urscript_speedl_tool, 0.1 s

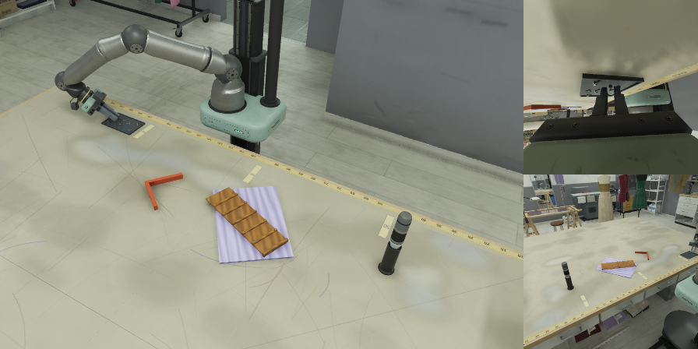R -549 1008 1523, 77 64 -7, 9 0 100, 11. Base. Camera 1030, 3 65 76, 100 -5 0

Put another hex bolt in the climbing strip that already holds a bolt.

speedl(in_tool([0.000, -0.006, 0.001, -0.10, 0.00, -0.09]), a=5)
rq_move(229)
set_base([0.000, 0.000, 0.00])
